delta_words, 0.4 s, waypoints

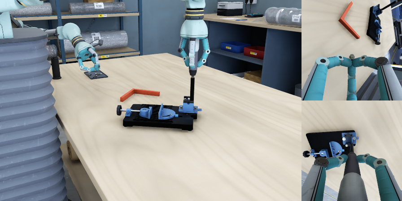R 144 234 1011, 1 100 0, 74 -1 -68, 21, tips 0 -19 145, 15 11 145, -16 9 145. L -249 330 1320, 54 65 -54, 48 -76 -44, 0, tips 0 9 132, 8 -4 132, -5 -3 131. Base. Camera 438, 0 34 94, 100 1 0

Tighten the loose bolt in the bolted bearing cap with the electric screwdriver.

R right 1 down 8 near 1 tipleft 1 close 15t500524487i471481478m530483478 L right 3 down 2 away 1 tipaway 0 open 1t500493495i490508490m508505493 B500500500
